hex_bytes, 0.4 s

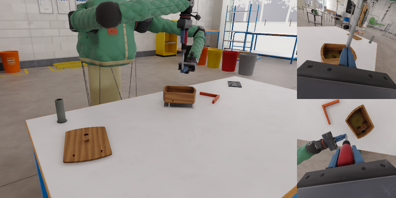R 214 115 1341, 0 100 1, -53 1 -85, 35. L 220 301 1350, -44 11 -89, -90 -2 44, 1. Camera 477, 0 34 94, 100 -1 0

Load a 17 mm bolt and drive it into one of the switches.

8107F580280C81AF1AFDE7FE7F5803800800800FF8
